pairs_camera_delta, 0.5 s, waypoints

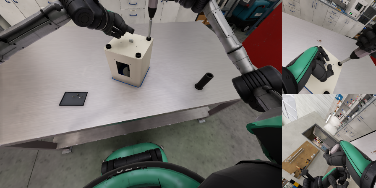R -12 -358 276, -92 27 -28, -36 -86 36, 0, tips 35 61 105, 20 36 72, 5 35 72, -9 32 70, -21 30 68. L -36 -263 393, 77 9 63, 43 65 -62, 4, tips 18 -33 106, 18 -61 108, 6 -44 74, -10 -40 66, -21 -38 59. Base. Camera 440, 5 -53 -85

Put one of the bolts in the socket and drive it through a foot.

R: position x=+0 y=+2 z=+6 rotation rx=-0.5 ry=+0.0 rz=+0.0 thumb thumb_x=-2 thumb_y=+11 thumb_z=-8 index index_x=+1 index_y=+7 index_z=-18 middle middle_x=+0 middle_y=+5 middle_z=-21 ring ring_x=+0 ring_y=+8 ring_z=-22 little little_x=-1 little_y=+11 little_z=-24 | L: position x=+0 y=+0 z=+1 grip=-1 thumb thumb_x=+0 thumb_y=-1 thumb_z=+0 index index_x=+0 index_y=+1 index_z=+0 middle middle_x=+0 middle_y=+0 middle_z=-1 ring ring_x=+0 ring_y=+0 ring_z=+0 little little_x=+0 little_y=+0 little_z=+0 | base forward=+0 left=+0 turn_left=+0.0
